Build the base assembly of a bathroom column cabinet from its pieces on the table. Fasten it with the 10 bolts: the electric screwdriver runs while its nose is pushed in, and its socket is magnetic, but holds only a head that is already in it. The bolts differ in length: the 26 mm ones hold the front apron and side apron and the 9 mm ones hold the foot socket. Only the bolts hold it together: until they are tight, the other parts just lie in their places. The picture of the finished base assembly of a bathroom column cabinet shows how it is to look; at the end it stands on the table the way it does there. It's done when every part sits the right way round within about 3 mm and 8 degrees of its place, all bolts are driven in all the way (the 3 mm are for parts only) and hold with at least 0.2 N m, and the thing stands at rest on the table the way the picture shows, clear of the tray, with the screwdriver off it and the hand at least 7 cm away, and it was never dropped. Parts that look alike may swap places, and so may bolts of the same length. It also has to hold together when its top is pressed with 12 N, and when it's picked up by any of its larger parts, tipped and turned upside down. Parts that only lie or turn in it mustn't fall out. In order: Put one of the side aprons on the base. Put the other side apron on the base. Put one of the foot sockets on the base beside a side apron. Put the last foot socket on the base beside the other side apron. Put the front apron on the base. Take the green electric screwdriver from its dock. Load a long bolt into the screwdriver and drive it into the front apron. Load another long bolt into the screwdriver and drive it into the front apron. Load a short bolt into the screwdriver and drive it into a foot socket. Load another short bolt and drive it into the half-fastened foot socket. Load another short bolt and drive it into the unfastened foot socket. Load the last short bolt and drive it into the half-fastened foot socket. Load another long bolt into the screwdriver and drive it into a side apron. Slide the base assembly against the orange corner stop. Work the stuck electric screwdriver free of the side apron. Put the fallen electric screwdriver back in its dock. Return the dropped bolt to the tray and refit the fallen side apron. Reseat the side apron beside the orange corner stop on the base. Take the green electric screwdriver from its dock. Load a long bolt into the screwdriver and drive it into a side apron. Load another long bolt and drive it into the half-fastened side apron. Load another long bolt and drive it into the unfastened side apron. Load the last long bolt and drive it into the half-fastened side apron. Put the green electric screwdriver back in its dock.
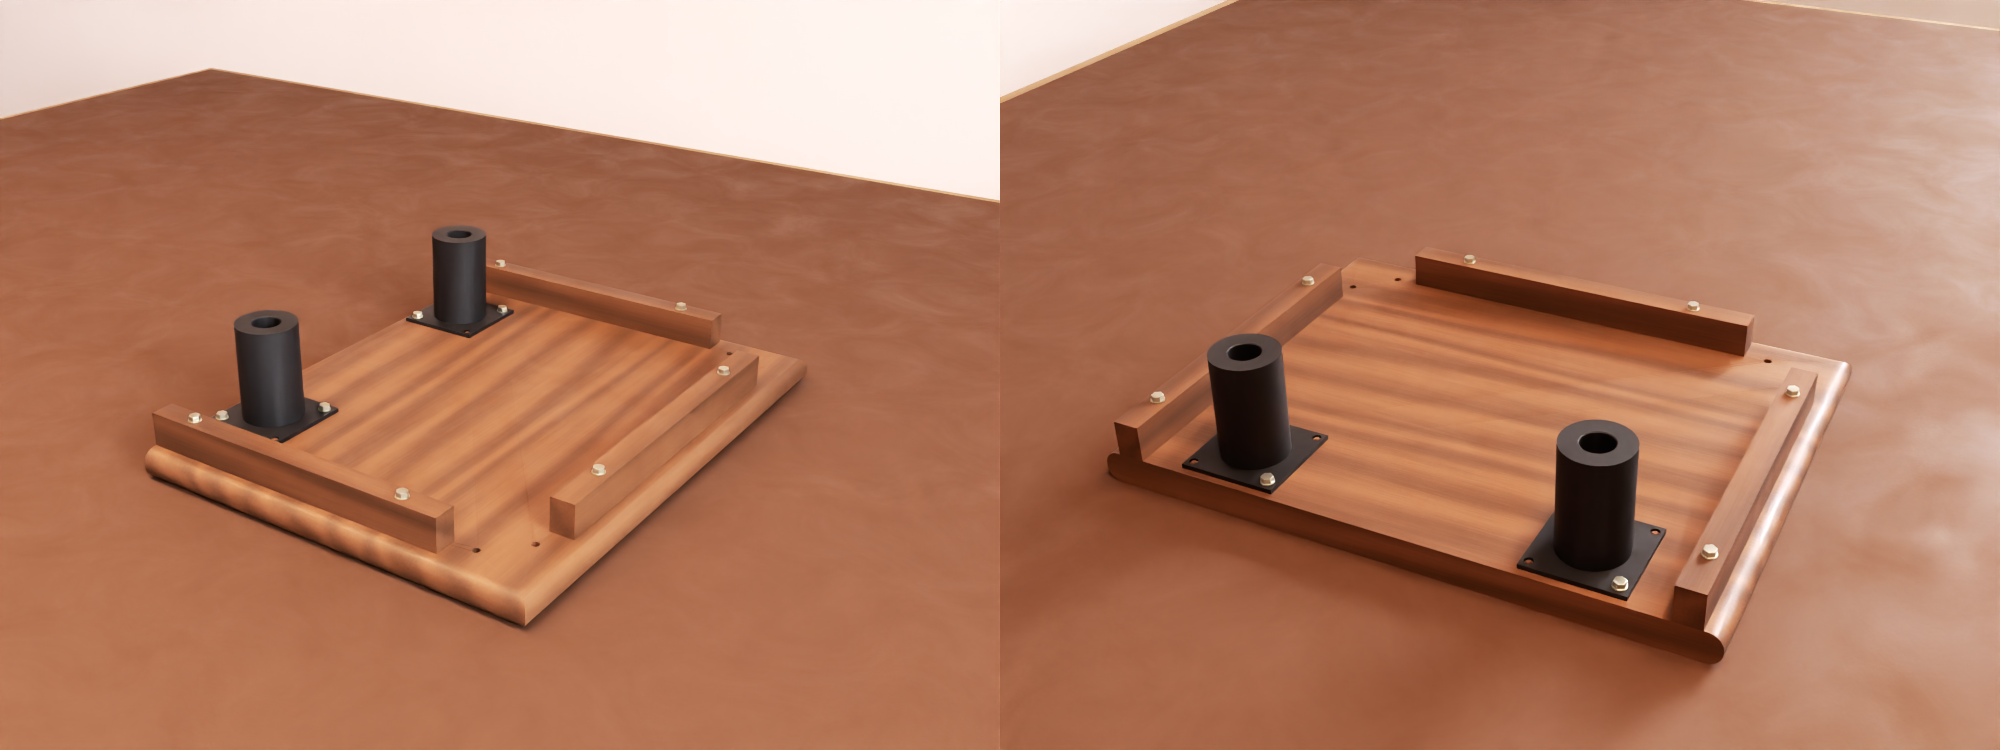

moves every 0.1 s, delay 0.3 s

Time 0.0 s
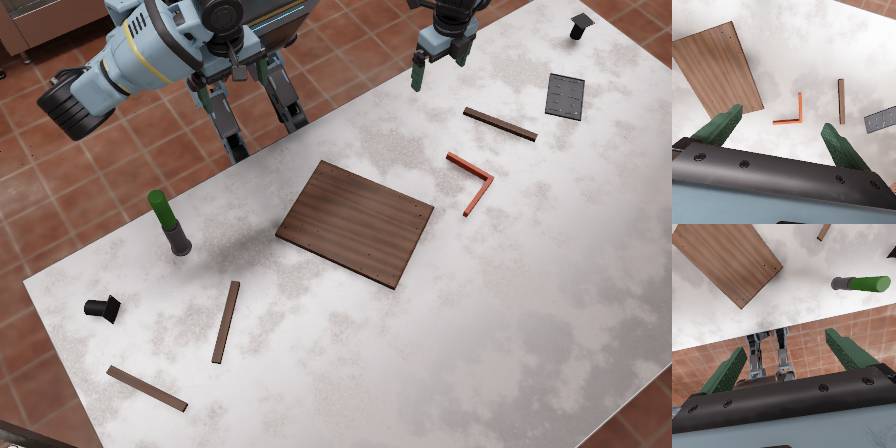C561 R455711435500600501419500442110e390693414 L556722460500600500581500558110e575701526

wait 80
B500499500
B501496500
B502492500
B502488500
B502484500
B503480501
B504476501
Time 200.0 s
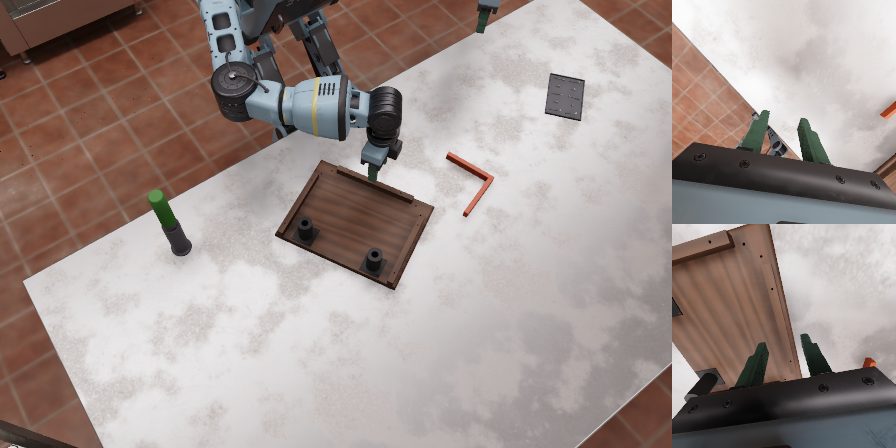C561 R527779439500600500544500590046e452728453 L596758537499600500476500403040e620721608

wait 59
R499500499500500500504
R495499498500498500500
R489497497500496500500
R479491493500491500500
R468487489500486500500
R458484486500483500500
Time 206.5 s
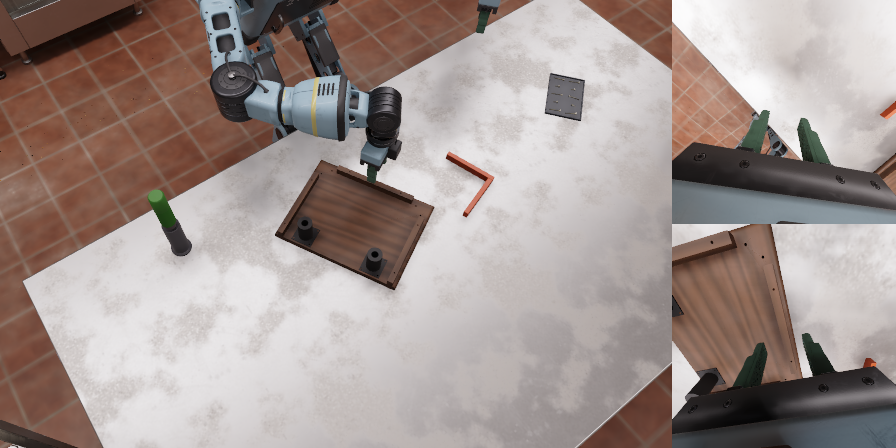C561 R526779439500600500542500591050e449727452 L596758537499600500476500403040e620721608

R453483484501481501504
R453483483501480501500
R455482484500479500503
R454482485500479500500
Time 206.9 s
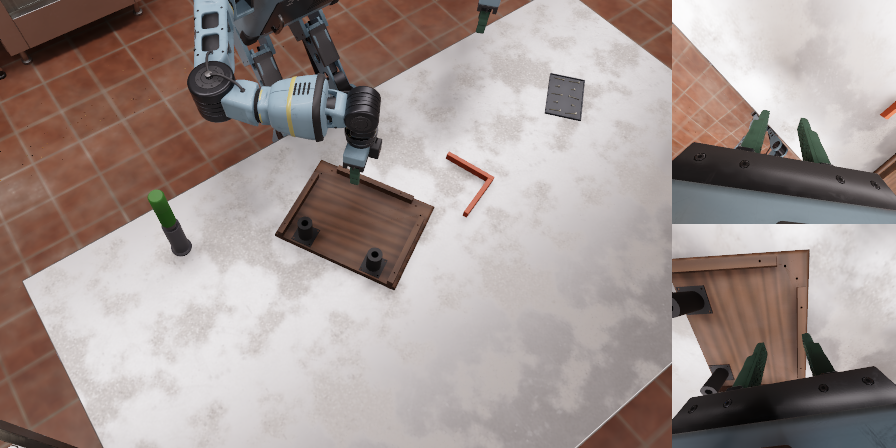C561 R511773433500600500521500598050e433725451 L596758537499600500476500403040e620721608

R452483485500479501503e463491507
R451484484500479501500
R451484484500479500500
R449485484501480500500
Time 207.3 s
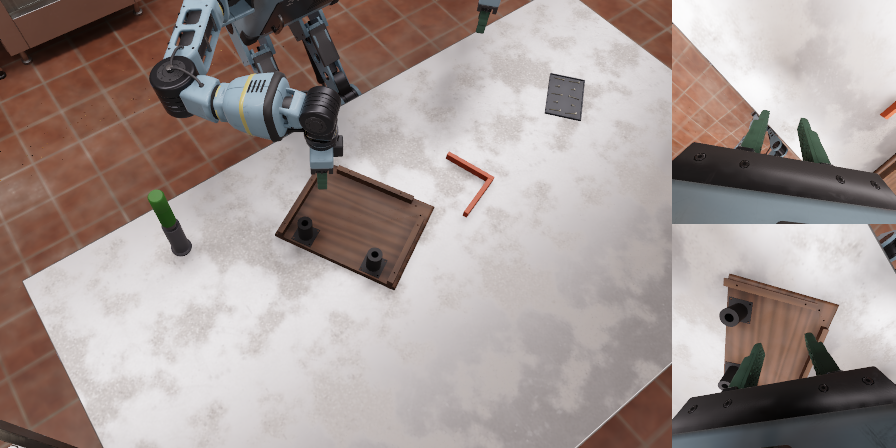C561 R490765426500600500489500599060e416721453 L596758537499600500476500403040e620721608

R448483484500480501505
R449483484500479501500
R450483484500479500503
R450484483500479500500
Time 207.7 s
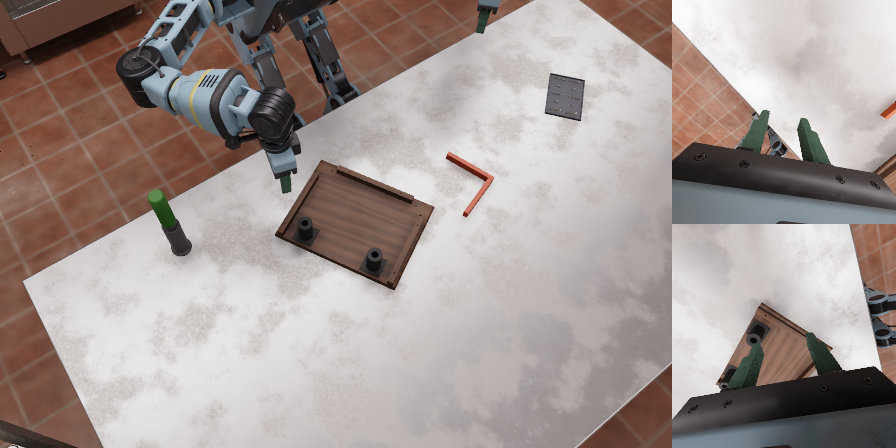C561 R468758419501600501459500591065e401720458 L596758537499600500476500403040e620721608

R451484483500479501500
R451484484500479501500
R450484485500479501500
R450484485500479500500
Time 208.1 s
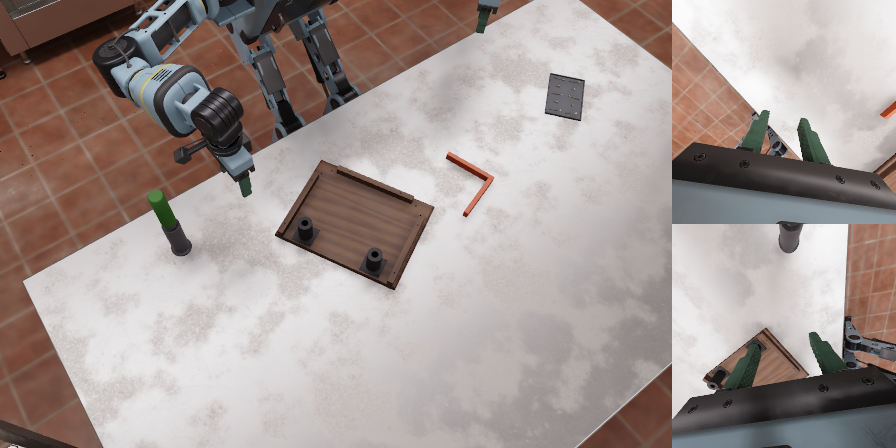C561 R445750411501600500432500573068e391718463 L596758537499600500476500403040e620721608

R452483486500480500505
R455484486500481501500
R460484487500481501497
R467487488500484501500e502490500
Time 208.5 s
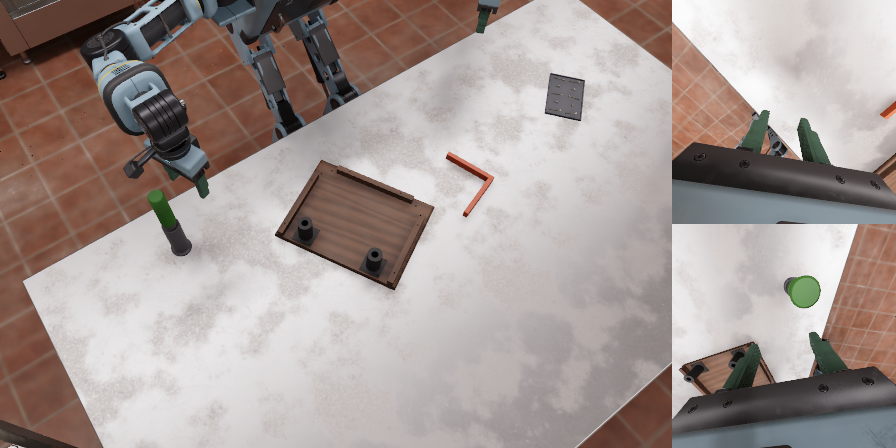C561 R423743404501600501412501548069e386717466 L596758537499600500476500403040e620721608

R474490490499488501500 Le500502500
R483494493499491501500e502492500
R490496496500495501500
R496496498500498500500
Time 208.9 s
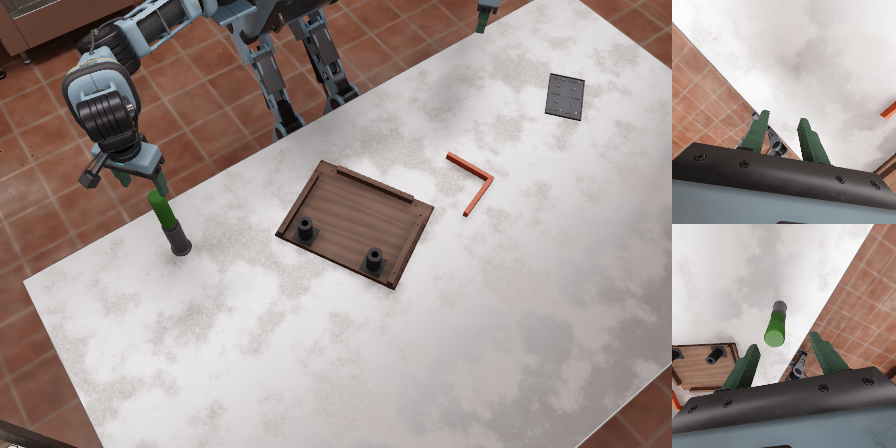C561 R407737399501600501403501524070e387714466 L596757537499600500476500403040e620720608

hold
R500500500
hold
hold
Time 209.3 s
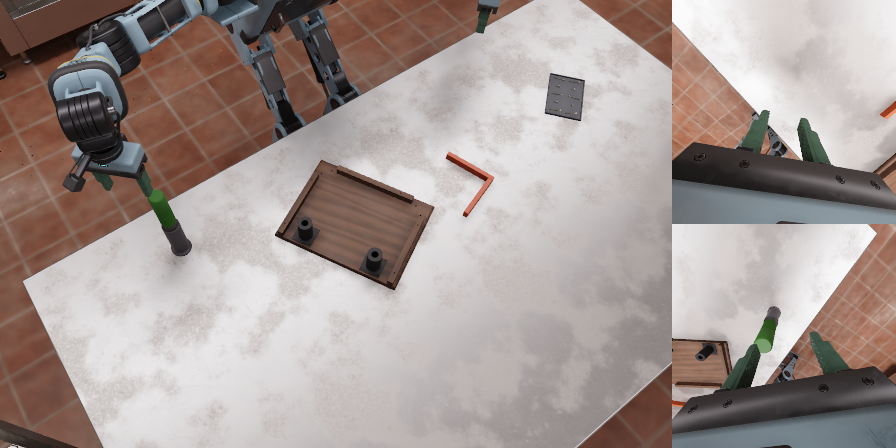C561 R403735397501600501401501517070e388712466 L596757537499600500476500403040e620721608

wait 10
R501501500500500500497
R505502500
R509504500499500500490
R517509501
R523514501499500501497
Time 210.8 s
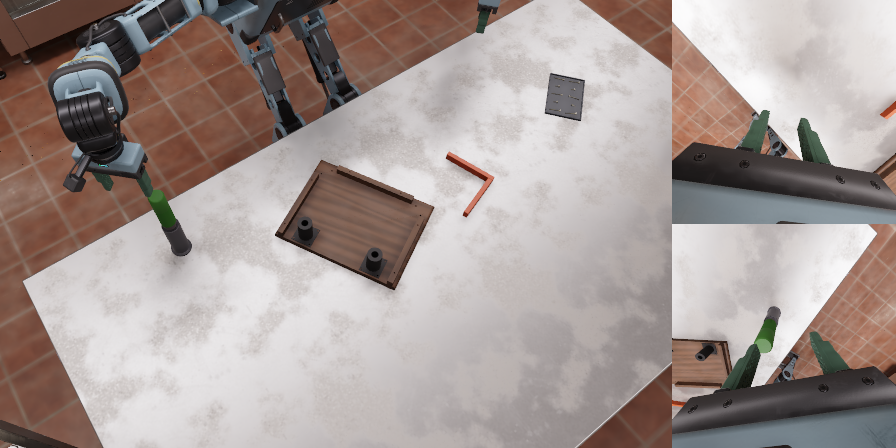C561 R404736397501600501402501517067e388712466 L596758537499600500476500403040e620721608

R521522500
R514529501500500500496
R506532501
R502532502
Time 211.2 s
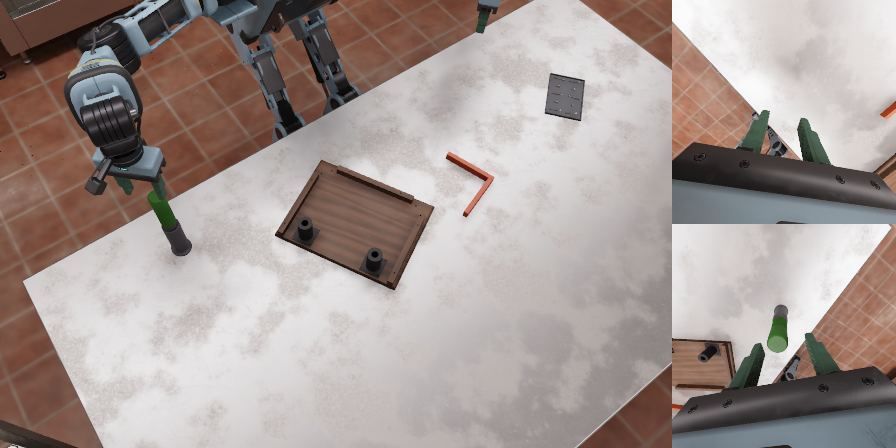C561 R412742397499600499401500517057e387715466 L596758537499600500476500403040e620721608

R500529502
R498524501
R499519500
R499515500500500500503
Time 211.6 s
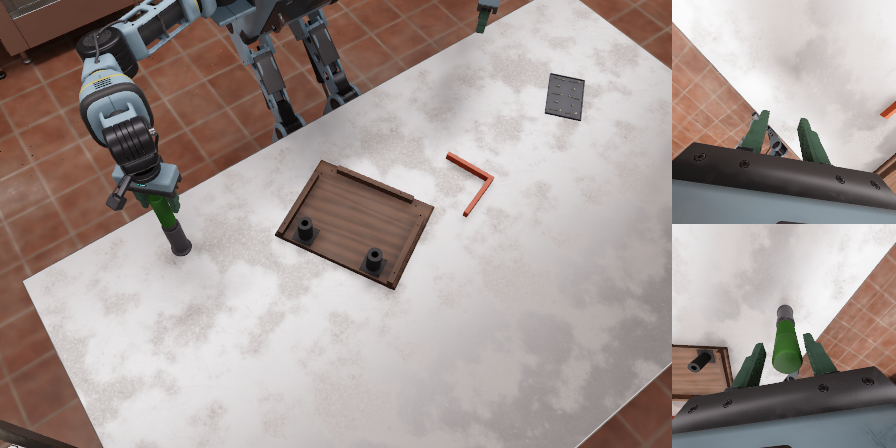C561 R414756398500600499402500517053e384719468 L596758537499600500476500403040e620721608

R499511500
R499509500500500500496
R500505499
hold
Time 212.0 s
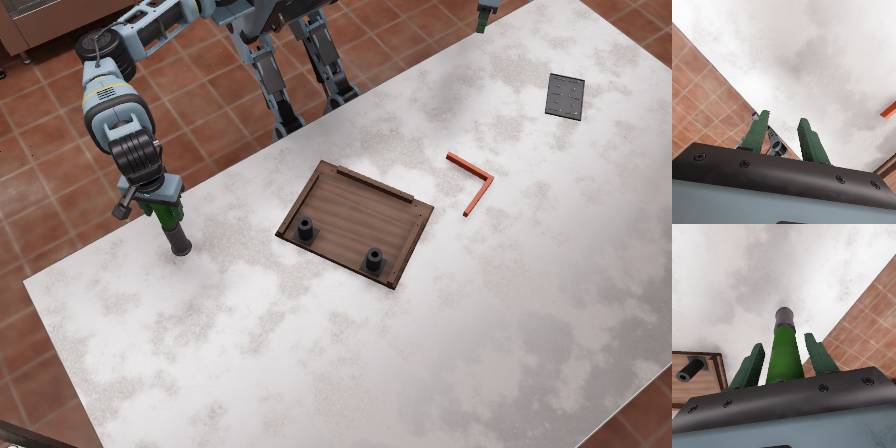C561 R413763398500600499402500518056e383721469 L596758537499600500476500403040e620721608

hold
R500501500500500500460
R500501500500500500460
R500501500500500500462
hold
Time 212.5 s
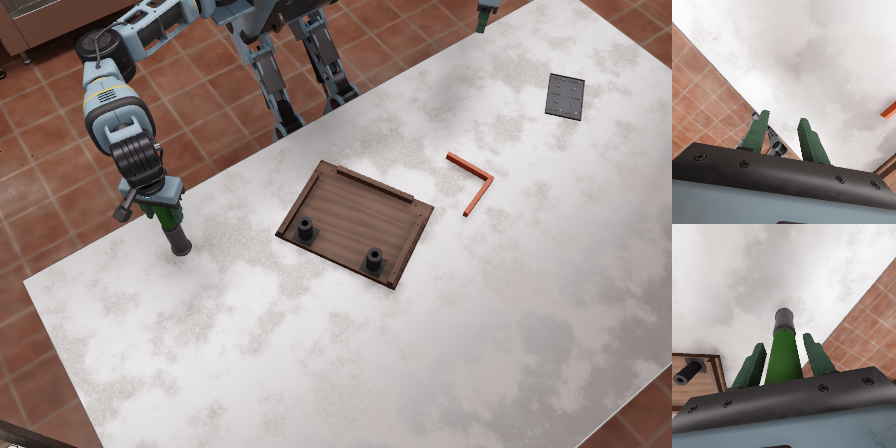C561 R413764398500600499402500518045e383721469 L596758537499600500476500403040e620721608

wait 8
R500498500
R500494500
R501483500
R502472501
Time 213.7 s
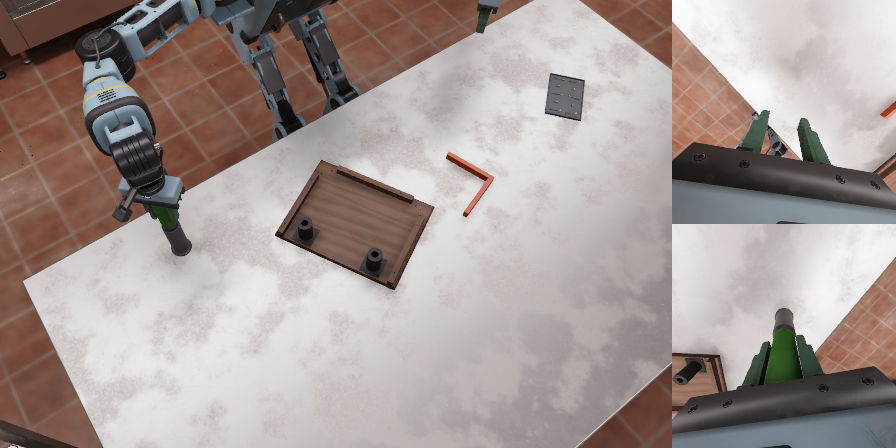C561 R413764398500600499402500518034e383721469 L596758537499600500476500403040e620721608

R502467501e505489497
R501465500
R501465500
R501466500501500500500
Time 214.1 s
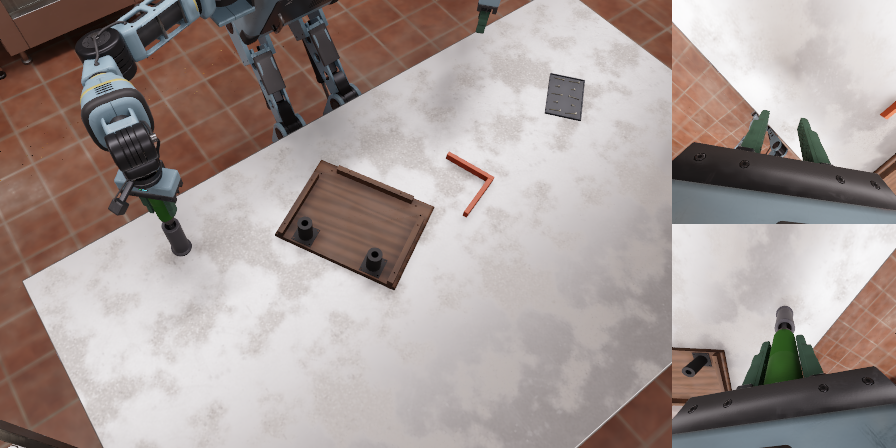C561 R414754398500600499402500517034e384718468 L596757537499600500476500403040e620721608

R499469500
R499474500
R499481500500500500500
R500487500e503491499
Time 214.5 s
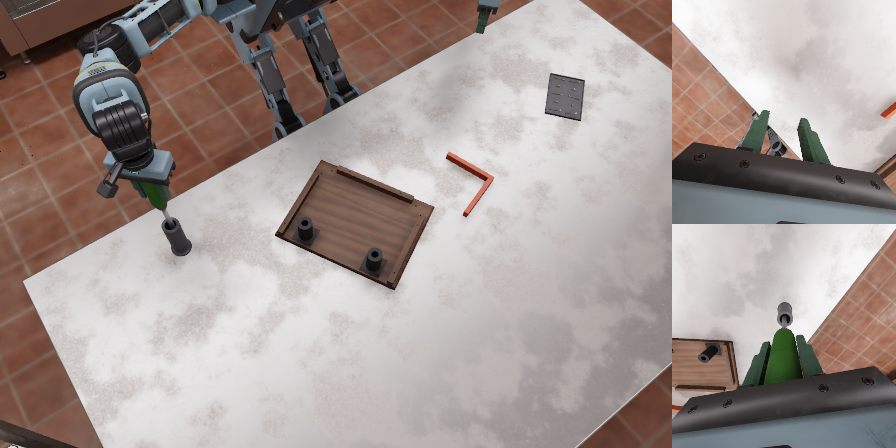C561 R414739398500600500402500517034e388714465 L596758537499600500476500403040e620721608

R500493500 Le500503500
hold
hold
hold
